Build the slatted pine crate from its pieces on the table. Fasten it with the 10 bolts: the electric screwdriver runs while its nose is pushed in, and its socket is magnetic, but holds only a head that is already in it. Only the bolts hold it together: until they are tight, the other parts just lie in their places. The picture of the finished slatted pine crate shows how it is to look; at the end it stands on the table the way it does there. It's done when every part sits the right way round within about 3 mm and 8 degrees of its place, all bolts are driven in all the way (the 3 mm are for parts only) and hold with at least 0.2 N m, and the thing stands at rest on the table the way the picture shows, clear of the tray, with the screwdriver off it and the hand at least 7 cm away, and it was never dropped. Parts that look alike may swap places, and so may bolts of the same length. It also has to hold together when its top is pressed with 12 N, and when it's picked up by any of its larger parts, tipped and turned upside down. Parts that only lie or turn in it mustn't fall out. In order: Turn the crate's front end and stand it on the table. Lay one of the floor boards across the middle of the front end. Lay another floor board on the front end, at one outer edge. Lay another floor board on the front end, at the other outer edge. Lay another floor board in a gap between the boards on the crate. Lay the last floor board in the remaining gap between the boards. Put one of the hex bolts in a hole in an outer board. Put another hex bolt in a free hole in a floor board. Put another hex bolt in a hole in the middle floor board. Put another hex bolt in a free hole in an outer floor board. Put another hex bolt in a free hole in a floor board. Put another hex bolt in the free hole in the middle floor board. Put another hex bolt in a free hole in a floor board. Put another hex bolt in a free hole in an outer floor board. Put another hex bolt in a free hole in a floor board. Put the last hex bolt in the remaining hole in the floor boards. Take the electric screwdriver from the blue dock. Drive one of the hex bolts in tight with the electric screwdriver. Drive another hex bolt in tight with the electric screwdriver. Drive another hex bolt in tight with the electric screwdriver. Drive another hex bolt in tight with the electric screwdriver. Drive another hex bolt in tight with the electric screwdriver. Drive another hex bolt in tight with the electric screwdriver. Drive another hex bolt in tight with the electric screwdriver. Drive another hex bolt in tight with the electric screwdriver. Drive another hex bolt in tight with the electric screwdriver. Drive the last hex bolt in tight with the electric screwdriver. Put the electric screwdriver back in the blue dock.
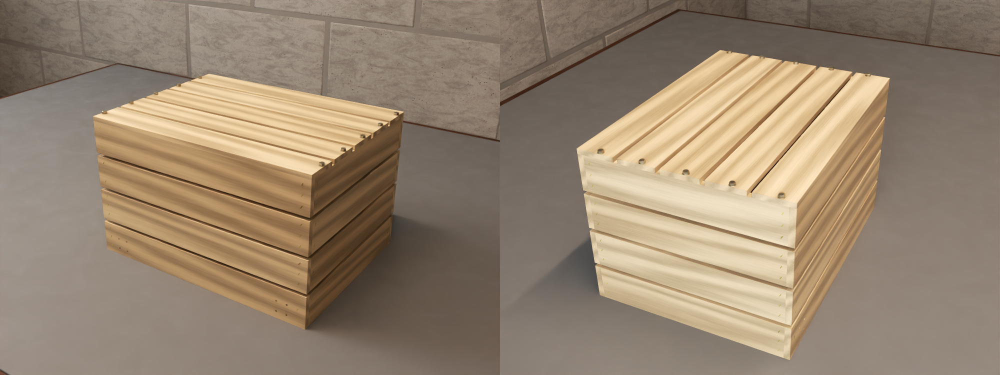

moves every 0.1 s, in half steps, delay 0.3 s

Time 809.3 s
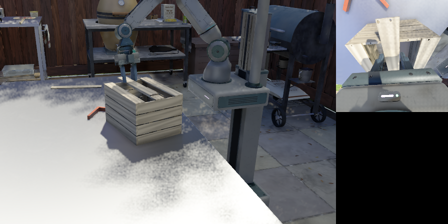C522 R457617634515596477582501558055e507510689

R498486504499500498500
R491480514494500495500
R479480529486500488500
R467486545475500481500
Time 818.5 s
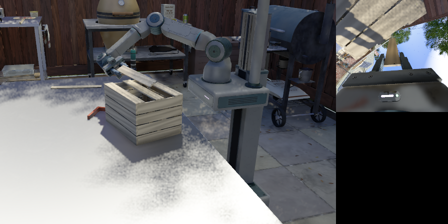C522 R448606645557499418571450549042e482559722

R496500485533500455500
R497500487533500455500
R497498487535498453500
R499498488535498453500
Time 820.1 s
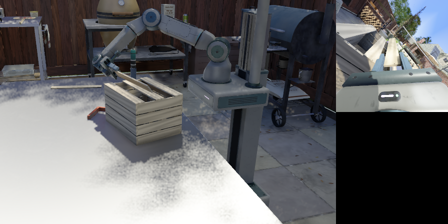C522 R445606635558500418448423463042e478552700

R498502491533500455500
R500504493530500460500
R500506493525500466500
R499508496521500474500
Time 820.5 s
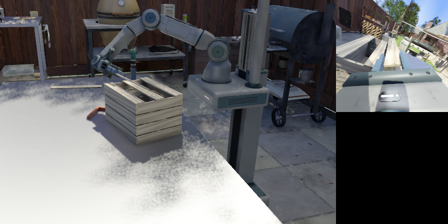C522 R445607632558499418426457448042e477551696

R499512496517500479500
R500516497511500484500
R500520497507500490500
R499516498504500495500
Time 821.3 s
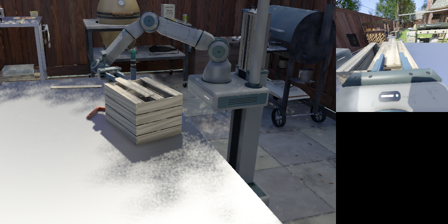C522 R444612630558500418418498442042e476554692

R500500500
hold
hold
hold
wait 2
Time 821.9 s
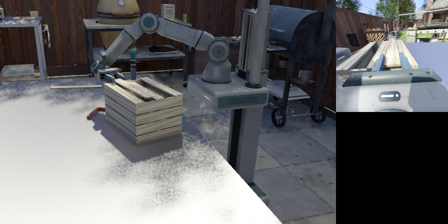C522 R444613630558500418418498442042e475555692

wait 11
R502500499
R503502498500500497500
R505502496
R506506498
R504506499
R502506499
R500504500
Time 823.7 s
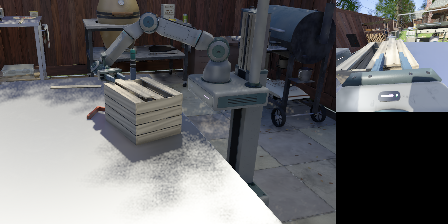C522 R445613630558499418418499442042e475555691

hold
hold
hold
hold
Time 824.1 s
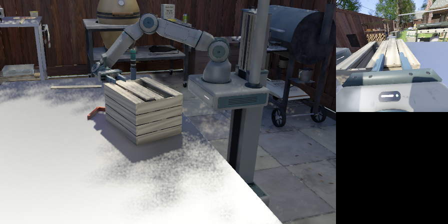C522 R445615630558499418418499442042e475556691

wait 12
R502500499500502500500
hold
hold
hold
hold
hold
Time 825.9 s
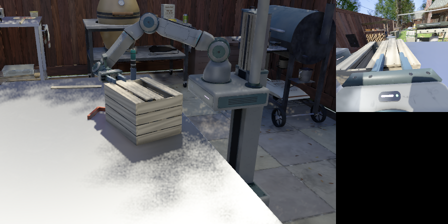C522 R446615630557499418418499443042e475555691

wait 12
R498498501500502500500
R497498502499504498500
R498500504
R500500503500502500500
R500500500
hold
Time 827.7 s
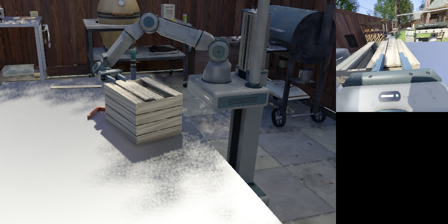C522 R445615630556499417417500444042e475555692

hold
hold
hold
hold
hold
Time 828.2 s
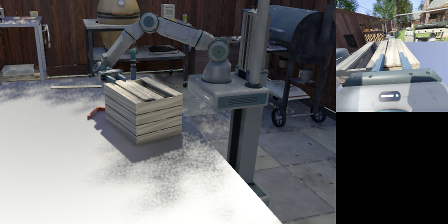C522 R445615630555499417417500445042e475555692

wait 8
R500500500500500500515
R500500500500500500510
hold
hold
R500496500
R502484499500498500500
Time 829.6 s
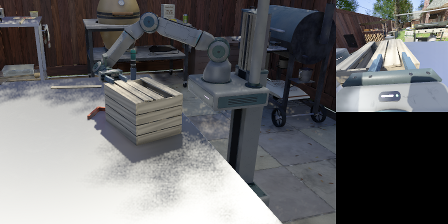C522 R445615630555500417417500445055e475555692

R503476498502494503540
R508474497508486511540
R512474496516478518540
R517478492523468523500
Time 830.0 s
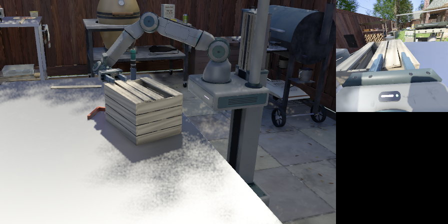C522 R445614630555499417417500445052e476554692

R517484489525462529500
R519490485522460536500
R519494483518460539500
R521498481512460542500
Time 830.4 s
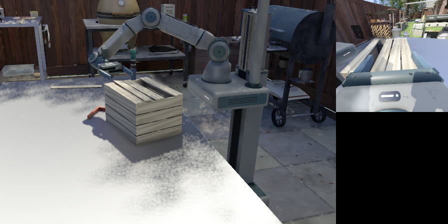C522 R448608629567515428427497432110e478548686

R520502480510460543500
R520504480508460544500
R520506477507460542500
R519506475506460544500
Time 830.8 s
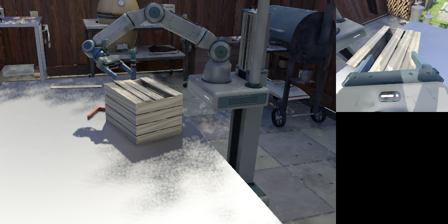C522 R452607625576544453452491413110e482540675

R518506474504460545500
R518506474504460545500
R516506475503462543500
R515506473501462544500
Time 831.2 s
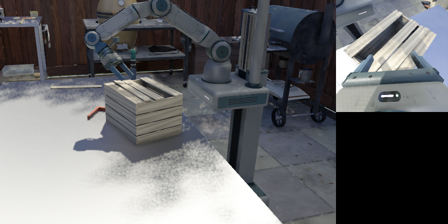C522 R456608620568570479484486402110e490531665

R514506472500462543500
R512504473498464540500
R511504474497468535500
R508504481496472531500
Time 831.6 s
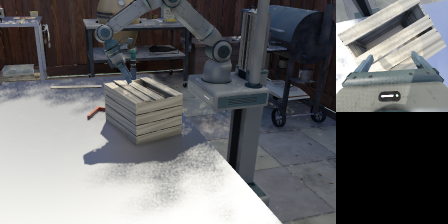C522 R460610614544590497517489402110e501520658

R507504482495478524500
R505502486496482518500
R504502489497486515500
R503502490496488511500
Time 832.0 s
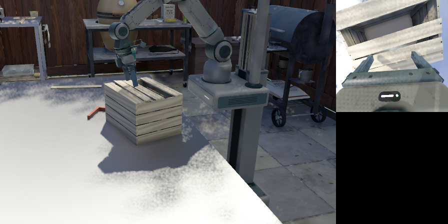C522 R462611609519598504542495409110e511512656

R502502493496490508500
R501502494495494506500
R504500495496494505500
R502500496498496504500
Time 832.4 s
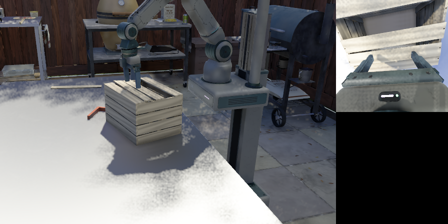C522 R463612607507600503552499414110e516509656

R500502497498496504500
R500502497
R502500499498498501500
hold
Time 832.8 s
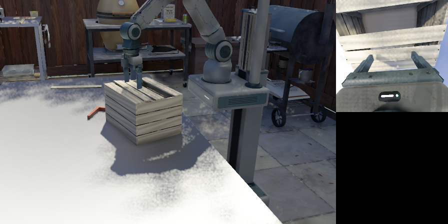C522 R463612605503600500557499418110e517508656

hold
hold
hold
hold
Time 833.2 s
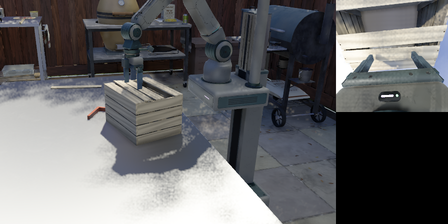C522 R463612605501600499558499418110e518507656

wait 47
R501500494501498502460
R503502485501498502460
R510502467500500500460
R517504447500500500460
R524506426500500500460
R529508410500500500469
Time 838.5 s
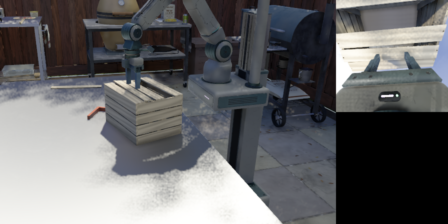C522 R464612603500600500558500419059e518508655

R531508409
R527506419
R521508439
R512512460
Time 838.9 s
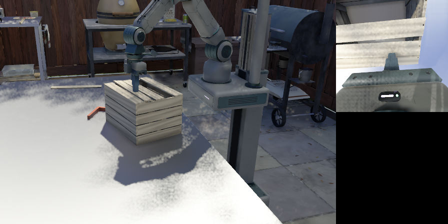C522 R469614586501600500558500419000e517512647

R506514478
R501512492
R500512497
R500508500
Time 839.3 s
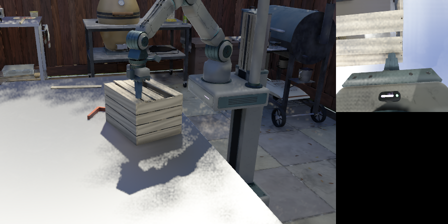C522 R473616574501600500558500419000e517517639

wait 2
R501504502
R504504505
R505504506
R508504507
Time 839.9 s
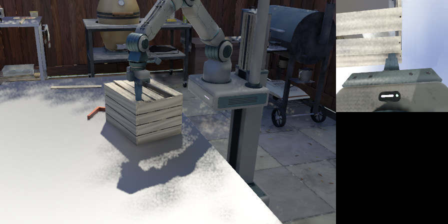C522 R473618573501600500558500419000e516518637

R509504508
R509504508
R508504507
R506504505
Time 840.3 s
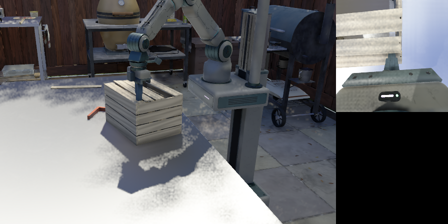C522 R473618574500600500558500419000e517517638

R505500504
R504492505
R500482510499500498540
R491478524500500500540
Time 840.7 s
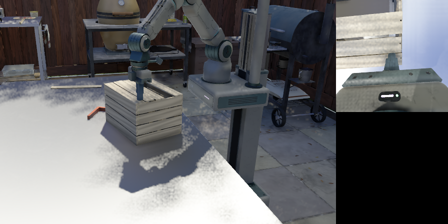C522 R474618575500600500558500419000e517517639

R483480543500500500540
R474488562500500500540
R469492574500500500540
R466494581500500500540
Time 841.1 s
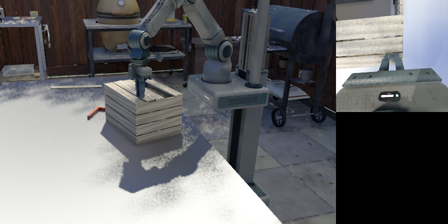C522 R474615577501600500558499419031e518515641

R469496574500500500530
R476498561
R484500545
R489498528
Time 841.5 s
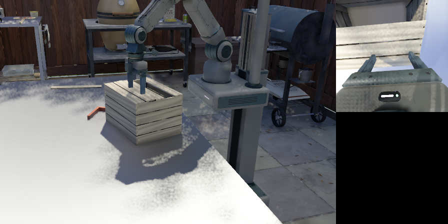C522 R469613590500600500558499419094e518510650

R492498519
R494498512
R496500508
R496500505
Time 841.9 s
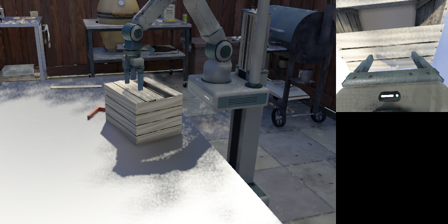C522 R464612603500600499558499419110e518508655

hold
hold
hold
hold
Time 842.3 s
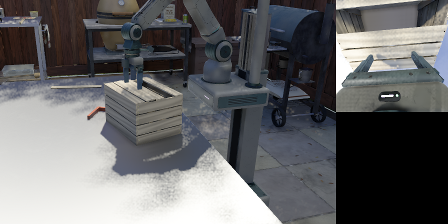C522 R463612605500600499558499419110e518508656

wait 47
R501504502
R500512503
R499518506
R499520506
R499516506
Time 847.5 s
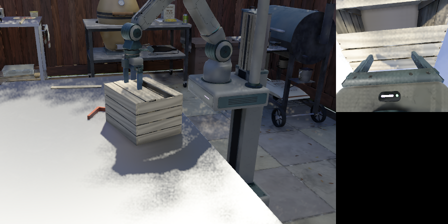C522 R463613605500600499558499419110e518508656

R500510503
R498506501
R500504500
R500504500
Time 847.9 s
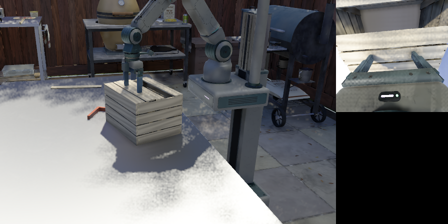C522 R463617606500600500558499419110e516509655

hold
hold
hold
hold
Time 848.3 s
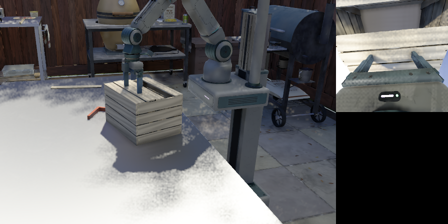C522 R463617606500600500558500419110e516509655

hold
hold
hold
R500504500
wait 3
R500506497
hold
hold
R499504496
hold
hold
R500506497
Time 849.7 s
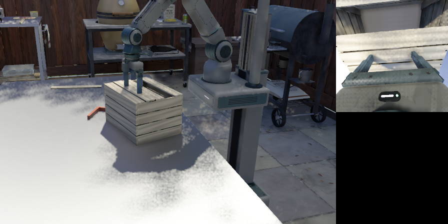C522 R463617606500600500558500419110e516509655

hold
R502504496
R503504498
R504506499
R501502502
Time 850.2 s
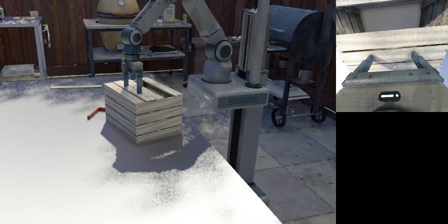C522 R463617606500600500558500419110e516509655

R497502500
R497504500
R500504500
R501504502
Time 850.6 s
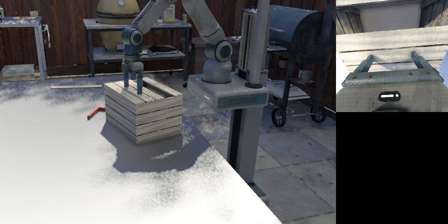C522 R463618605500600500559500419110e516509655

hold
R500506500
hold
hold
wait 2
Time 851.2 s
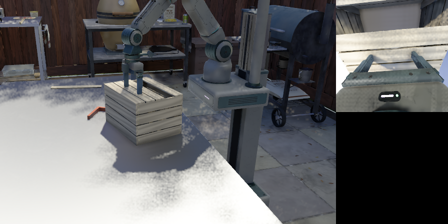C522 R463618605500600500559500419110e516509654

Re504498492
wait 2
R500504500
R500498500
R500490500
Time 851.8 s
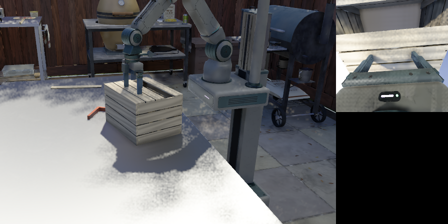C522 R463618605500600500558500419110e517509653

R499482498
R499480498499500498500
R499484498
R499488498
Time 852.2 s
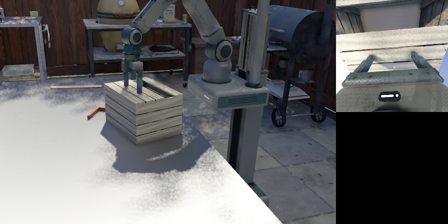C522 R463616605500600500558500419110e517509654

R502492499
R502496499
R500498500
hold
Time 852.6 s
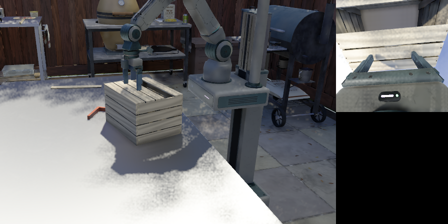C522 R463613605501600499558499419110e518508654

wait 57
R500496500
R500486500
R500474503500502500460
R494466512498502501500
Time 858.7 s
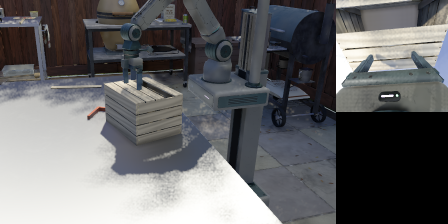C522 R463613605501600499558499419110e518508655

R485466527498502501500
R474480548498504504500
R461496568496506508500
R452504582494506509500
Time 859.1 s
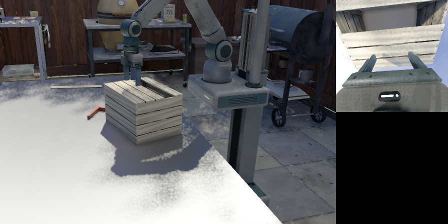C522 R462608605500600499558499418077e520506656

R450506589493506508500
R446506591494506509500
R446504594494508509500
R448504593496508508500
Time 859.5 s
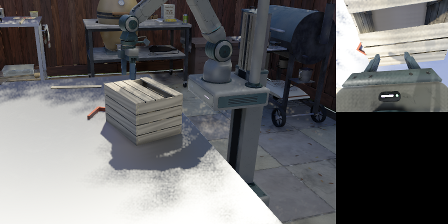C522 R456606617496600497555499417070e521503663

R446504591496508508500
R448506590494506509500
R449506592494506509500
R449508592496508511500
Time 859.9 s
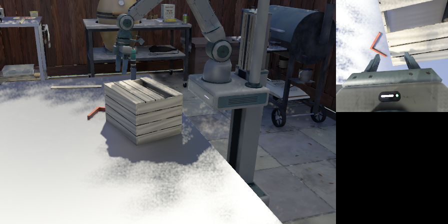C522 R444607639489599493550499413070e520502671

R446510591496508511500
R446514591494508509500
R448520593494508509500
R446522591496508511500
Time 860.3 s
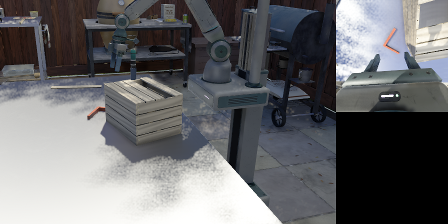C522 R433608659481598490546500411070e516503679

R447522588497508510500
R447522588497506510500
R446524591496506511500
R449530592496508511500
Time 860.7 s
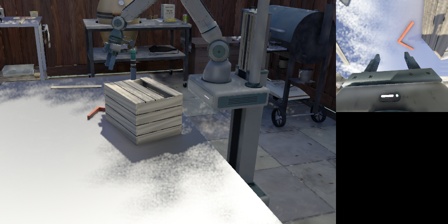C522 R421612679474596488540500408070e510507689

R451534590496508511500
R453536586496508511500
R454538585497508510500
R451538585498508511500
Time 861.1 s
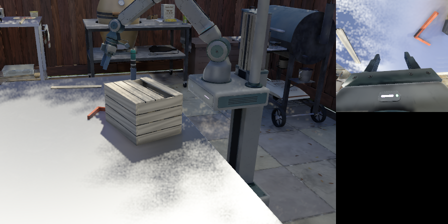C522 R410618699466593487535500406070e503514700

R450536583497506512500
R453536586496506511500
R454538588497508510500
R450538586497508510500
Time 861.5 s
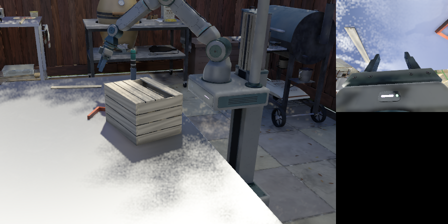C522 R402625716460591487531500405070e497525712

R449536584497508512500
R450536589497508512500
R454536585497508510500
R462536572496506508500
